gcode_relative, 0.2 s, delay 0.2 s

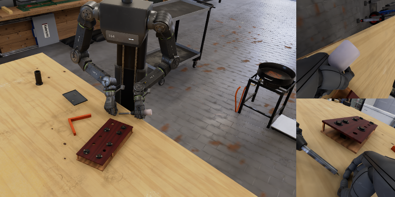R 309 30 757, 0 38 -93, 100 0 0, 0, tips 15 31 90, 16 46 91, 6 38 54, -8 35 49, -18 34 44. L 363 189 820, 99 3 11, -9 -43 90, 0, tips 30 -55 85, 17 -31 59, 4 -29 59, -7 -26 55, -18 -25 53. Base. Camera 1541 431 1787, -81 -14 -57, -22 97 8

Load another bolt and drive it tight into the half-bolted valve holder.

T1 G91 G1 X0.3 Y0.8 Z3.1 A0.0 B0.0 C0.0 S1.5
T1 M100 (index) 0.0 -0.9 -0.2
T2 G91 G1 X0.9 Y2.6 Z6.9 A0.2 B-0.2 C0.0 S0.0
